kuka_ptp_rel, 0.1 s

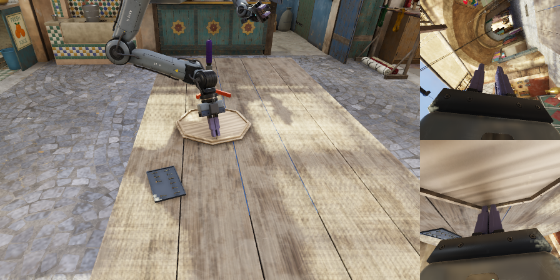R joints -32 6 -4 112 44 -59 26, 271 -379 39, 25 -37 -89, 87 49 4, 6. L joints 74 70 -121 111 40 46 128, 426 166 411, 20 -96 21, 61 -4 -79, 27. Torso joints 533. Base. Camera 389 -1292 595, -13 83 -54, 99 16 1

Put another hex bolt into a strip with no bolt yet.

R: PTP_REL {A1 0.05, A2 -0.06, A3 0.06, A4 -0.15, A5 -0.17, A6 0.10, A7 0.10}
R: GRIP(0.2)
